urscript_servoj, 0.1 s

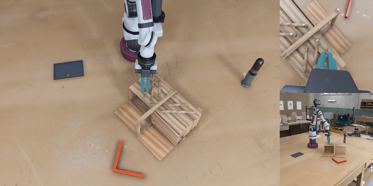R joints -3 7 133 -19 29 15, 337 -3 158, 27 -7 -96, -18 -98 2, 6. Camera 879 -82 1090, -49 5 -87, 13 99 -1
servoj([-0.0556, 0.1192, 2.3159, -0.3324, 0.5050, 0.2660])
rq_move(235)

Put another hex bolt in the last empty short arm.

servoj([-0.0555, 0.1221, 2.3170, -0.3325, 0.5005, 0.2681])
rq_move(243)
